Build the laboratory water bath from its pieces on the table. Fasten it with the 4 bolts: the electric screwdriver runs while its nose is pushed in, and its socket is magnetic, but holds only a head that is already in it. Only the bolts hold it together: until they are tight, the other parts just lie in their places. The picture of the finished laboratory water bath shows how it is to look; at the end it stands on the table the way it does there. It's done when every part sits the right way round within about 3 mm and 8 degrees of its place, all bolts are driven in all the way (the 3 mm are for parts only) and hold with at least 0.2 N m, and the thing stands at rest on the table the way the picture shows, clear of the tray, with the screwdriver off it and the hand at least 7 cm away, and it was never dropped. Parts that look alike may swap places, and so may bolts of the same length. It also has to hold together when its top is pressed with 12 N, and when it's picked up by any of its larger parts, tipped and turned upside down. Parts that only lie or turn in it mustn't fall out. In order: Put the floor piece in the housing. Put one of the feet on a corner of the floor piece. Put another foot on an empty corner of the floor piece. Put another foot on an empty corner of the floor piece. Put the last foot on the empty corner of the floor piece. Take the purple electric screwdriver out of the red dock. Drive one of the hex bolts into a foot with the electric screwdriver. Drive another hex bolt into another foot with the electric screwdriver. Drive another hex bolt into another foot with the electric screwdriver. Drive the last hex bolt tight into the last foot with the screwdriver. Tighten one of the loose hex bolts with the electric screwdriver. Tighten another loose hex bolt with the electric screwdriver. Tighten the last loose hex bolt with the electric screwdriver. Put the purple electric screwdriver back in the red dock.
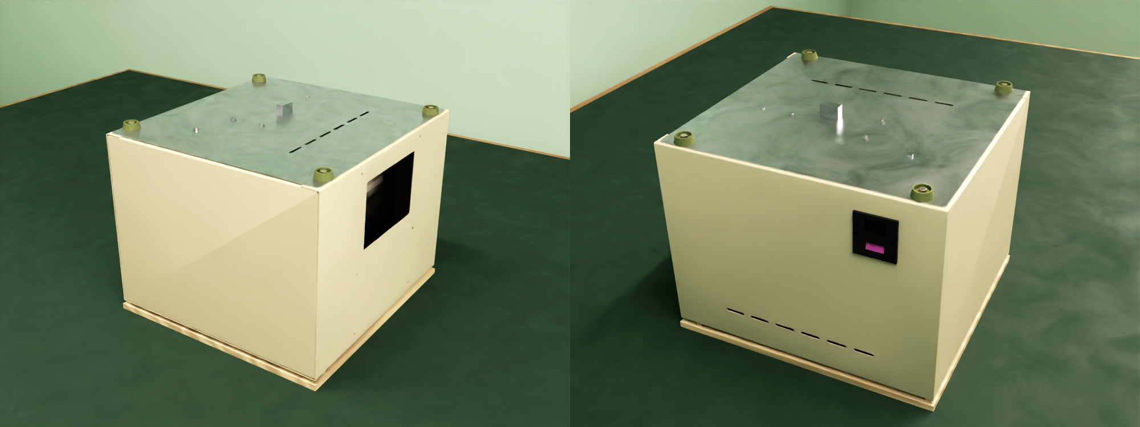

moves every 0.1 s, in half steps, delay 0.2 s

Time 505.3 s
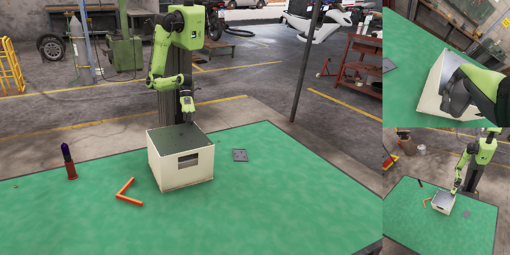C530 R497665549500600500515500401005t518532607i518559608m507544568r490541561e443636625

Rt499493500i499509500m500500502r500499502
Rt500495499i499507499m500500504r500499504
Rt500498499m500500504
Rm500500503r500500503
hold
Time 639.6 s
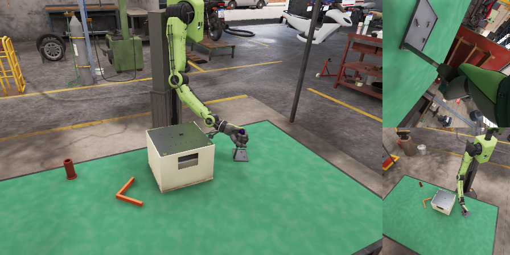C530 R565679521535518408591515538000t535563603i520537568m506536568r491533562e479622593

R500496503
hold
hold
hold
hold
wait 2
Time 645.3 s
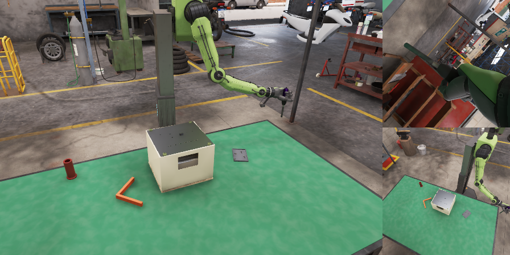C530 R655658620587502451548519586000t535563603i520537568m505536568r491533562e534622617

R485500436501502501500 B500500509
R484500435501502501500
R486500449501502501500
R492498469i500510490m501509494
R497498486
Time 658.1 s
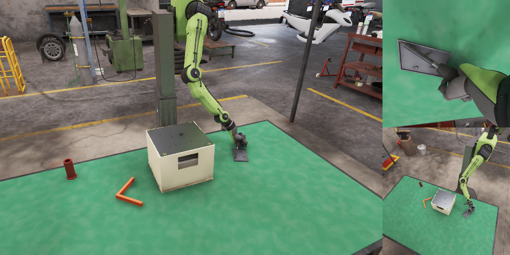C530 R581704564593519469490595529000t535563603i520537568m505536567r491533562e498612585

R493500490500500500500
R493500490
hold
hold
hold
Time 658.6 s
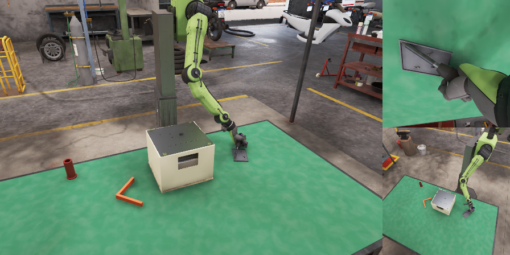C530 R581704563593519469490595529000t535563603i520537568m506536568r491533562e498612585

R492500494m500509494
hold
hold
hold
R492500497m499509493
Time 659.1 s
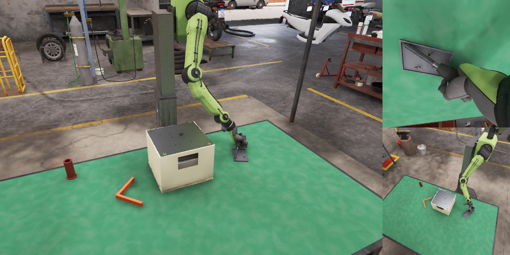C530 R581704562593519469490595529000t535563603i520537568m506536568r491533562e498612585

R493498504501498501500
R494496508r500510491
R496496510
R499496510
R500496511
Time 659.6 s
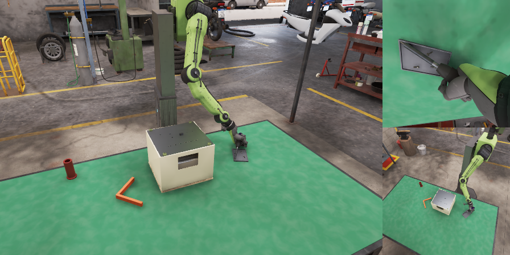C530 R581704563593520469490595529000t535563603i520537568m505536568r491533562e498612585

R501494510
R504490510
R510486510i502509489m500509493
R515484510
R514486506i501509489
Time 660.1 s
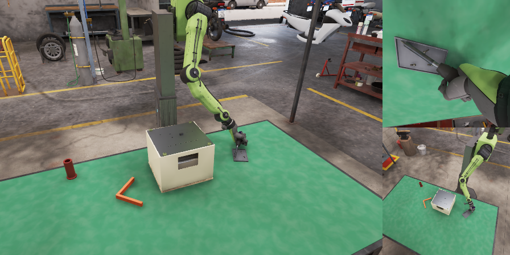C530 R582702566593520470490595530000t535563603i520537568m505536567r491533562e497612584

R508490503r499510491
R501496501
Rm500509494
hold
hold
Rr498509491
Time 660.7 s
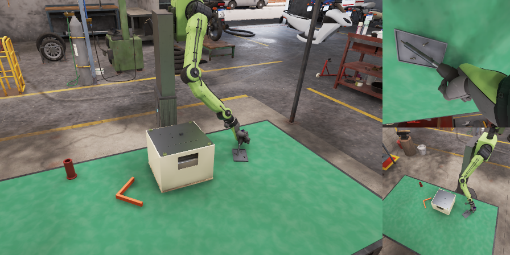C530 R585700566593519469490595529000t535563603i520537568m506536568r491533562e497611584

hold
hold
hold
hold
hold
hold
Rr500510491
hold
Ri500509489
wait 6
Rm500508493
hold
hold
hold
Rr499509490
hold
hold
Ri501509489m500509494
Rr499510491
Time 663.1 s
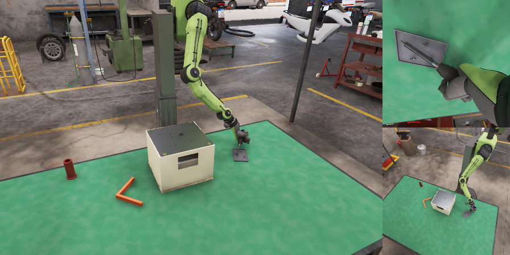C530 R585700566593519469490595529000t535563603i520537568m506536567r491533561e497611584

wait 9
Rr499510492
hold
hold
hold
hold
hold
hold
hold
hold
R504482513503498500500
R512460530506492494500
R517442548514490489500
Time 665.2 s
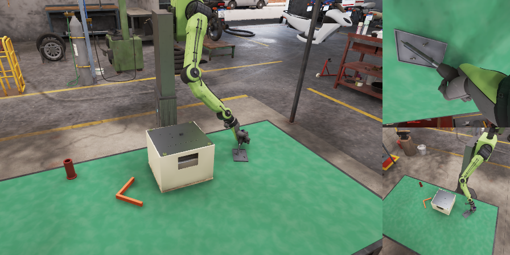C530 R585700566593519469490595529000t535563603i520537568m506536567r491533562e497611584

R516434562521492487500
R516434574527496487500m499509494
R514438579531498489500
R511444576533502490500
R508450574534502492500
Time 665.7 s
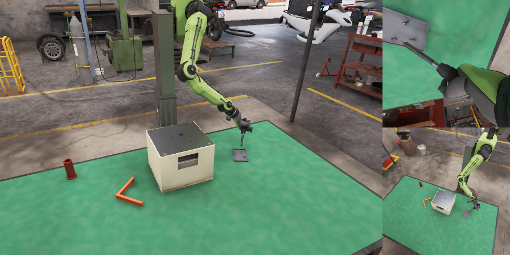C530 R590686580596514477497590543000t535563603i520537568m505536567r491533562e492606579

R504452572537504492500m500509494
R502454568537504495500
R502454565535506496500
R501456561535506496500
R501456558535506496500
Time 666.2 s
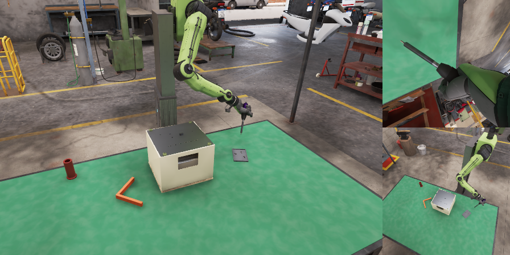C530 R592672600597513478506571570000t535563603i520537568m505536568r491533562e488605579

R500456557535506496500
R498454555537506497500
R500454551535506499500
R500454551535506499500r499509491
R500454548535506499500
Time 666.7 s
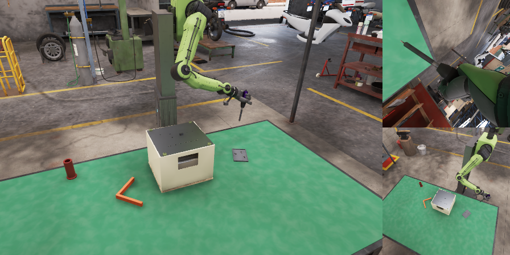C530 R593661617596518477514543589000t535563603i520537568m505536568r491533562e484607582

R498454547535506499500
R498454544535506499500m501509494
R497454542535504499500
R498454541535504499500
R498466530527504502500
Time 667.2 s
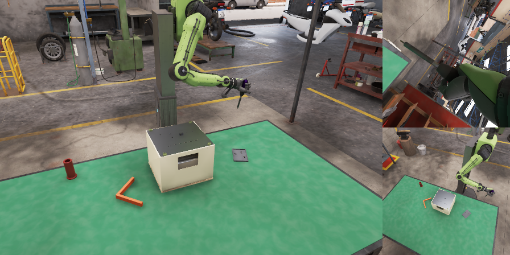C530 R593648631595524478520508598000t535563603i520537568m506536568r491533562e480610589

R498484513
hold
Rm499509494
hold
hold
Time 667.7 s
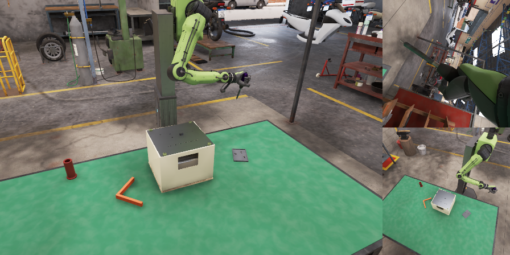C530 R592642636594528480523493597000t535563603i520537568m506536568r491533562e479611591

R500500500 B500500496
R500502500 B500500489
R499504499i501510489 B500500480
R499508496500500503500 B500500472
R497510494 B500500464
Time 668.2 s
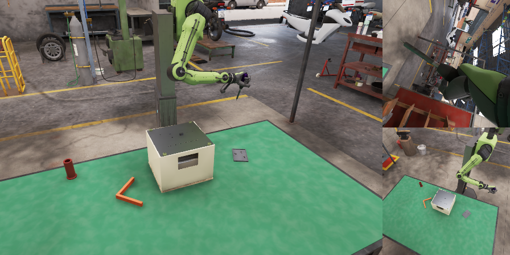C530 R592643634594528478525493597000t535563603i520537568m505536568r491533562e477611591

R496508496500500503500 B500500456
R496508496501500504500 B500500449
R497510494501500504500 B500500443
R497510494500500503500 B500500437
R496508496500500503500 B500500432
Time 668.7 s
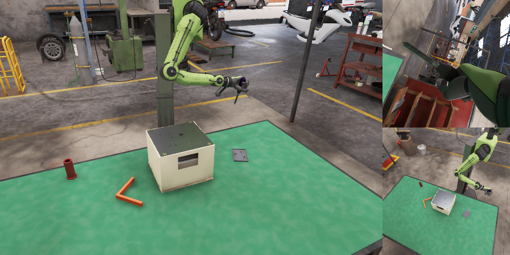C530 R584646615588530463540493591000t535563603i520537568m505536568r491533562e463610592

R496506496501500504500m500509493 B500500428
R497504497 B500500424
R496504499500500503500 B500500421
R496504499500500503500 B500500419
R497504500 B500500418
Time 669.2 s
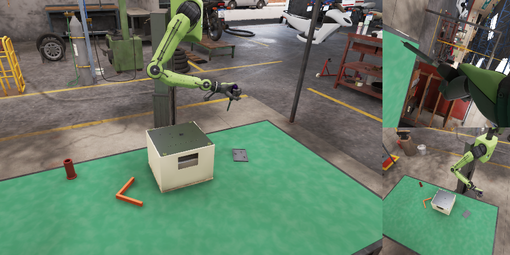C530 R567648591576531443561494579000t535563603i520537568m505536567r491533562e447610597

B500500418
R500500500 B500500418
R500498500 B500500421
R501496501i501510490 B500500424
R503496503 B500500427
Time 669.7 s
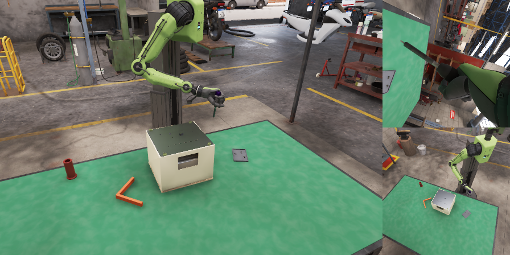C530 R535649566552532421584495554000t535563603i520537568m505536567r491533562e422610614

R503496503 B500500431
R504494504500500500500 B500500435
R506492503499500499500m500509494 B500500442
R507490501 B500500448
R507490501499500499500 B500500456
